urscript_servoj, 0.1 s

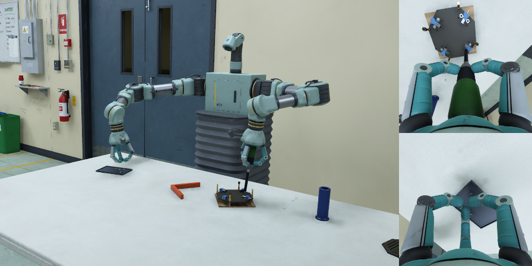R joints 84 39 -100 71 -107 89 -117, 571 -278 58, -8 14 -99, 49 -86 -16, 10, tips 0 -13 133, 11 6 133, -11 7 133. L joints 99 60 -107 97 -107 90 -110, 490 350 141, 0 -13 -99, -47 -87 11, 24, tips 0 20 131, 14 -12 131, -20 -8 132. Torso joints 338. Base. Camera 1810 1041 538, -80 -57 -18, -58 81 3
servoj([1.4648, 0.6874, -1.7468, 1.2321, -1.8697, 1.5573, -2.0400]) # right
rq_move(237) # right
set_thumb([0.000, -0.013, 0.133]) # right
set_index([0.011, 0.006, 0.133]) # right
set_middle([-0.011, 0.007, 0.133]) # right
servoj([1.7223, 1.0489, -1.8690, 1.7013, -1.8759, 1.5647, -1.9114]) # left
rq_move(213) # left
set_thumb([0.000, 0.020, 0.131]) # left
set_index([0.014, -0.012, 0.131]) # left
set_middle([-0.020, -0.008, 0.132]) # left
set_torso([0.338])
set_base([0.000, 0.000, 0.0000])

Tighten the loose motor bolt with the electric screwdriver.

servoj([1.4646, 0.6865, -1.7469, 1.2305, -1.8694, 1.5576, -2.0409]) # right
set_thumb([0.000, -0.014, 0.133]) # right
servoj([1.7041, 1.0551, -1.8456, 1.7100, -1.8998, 1.5754, -1.6172]) # left
rq_move(240) # left
set_thumb([0.000, 0.006, 0.121]) # left
set_index([-0.005, 0.000, 0.115]) # left
set_middle([0.003, 0.005, 0.114]) # left
set_base([0.000, 0.000, -0.0001])
